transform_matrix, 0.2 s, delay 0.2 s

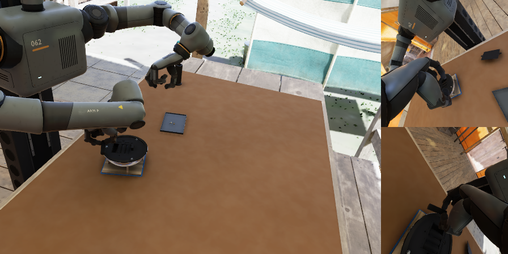R 380 -72 868, -4 25 -97, -89 -44 -7, 2, tips 17 31 107, 25 55 109, 6 45 63, -14 43 56. L 426 182 978, 13 -23 -97, 75 66 -5, 13, tips 17 -25 108, 26 -67 109, 6 -44 75, -13 -40 67. Base. Camera 961 -656 1478, -36 75 -55, 87 49 10
right matrix: 0.444 -0.895 -0.042 0.380 -0.863 -0.440 0.248 -0.072 -0.241 -0.074 -0.968 0.868; gripper: 0.002; thumb: 0.017 0.031 0.107; index: 0.025 0.055 0.109; middle: 0.006 0.045 0.063; ring: -0.014 0.043 0.056
left matrix: -0.647 0.751 0.129 0.426 0.718 0.658 -0.228 0.182 -0.256 -0.055 -0.965 0.978; gripper: 0.013; thumb: 0.017 -0.025 0.108; index: 0.026 -0.067 0.109; middle: 0.006 -0.044 0.075; ring: -0.013 -0.040 0.067
base: 0.000 0.000 0.000

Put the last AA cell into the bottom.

right matrix: 0.290 -0.952 -0.103 0.365 -0.922 -0.307 0.238 -0.004 -0.258 0.025 -0.966 0.864; gripper: 0.000; thumb: 0.017 0.035 0.106; index: 0.025 0.050 0.107; ring: -0.013 0.042 0.057
left matrix: -0.647 0.751 0.129 0.426 0.718 0.658 -0.229 0.182 -0.257 -0.055 -0.965 0.978; gripper: 0.014; thumb: 0.017 -0.026 0.108; index: 0.025 -0.067 0.109; middle: 0.006 -0.044 0.074; ring: -0.013 -0.040 0.066
